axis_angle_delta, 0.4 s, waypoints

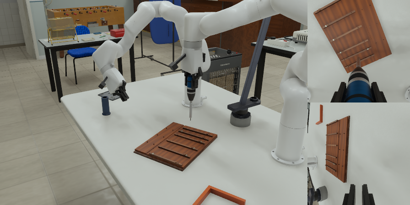R 492 -325 145, -18 71 -68, 36 -60 -72, 10. L 307 -2 279, 0 -1 -100, 0 -100 1, 37. Camera 1018 978 688, -44 -81 -39, -88 48 -3

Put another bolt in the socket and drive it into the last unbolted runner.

right position: -1.0 -5.2 -0.6; rotation: -0.38 0.55 -0.74 29.4
left position: -6.8 4.3 -2.7; rotation: 0.57 0.82 -0.04 0.3; gripper: 2.7
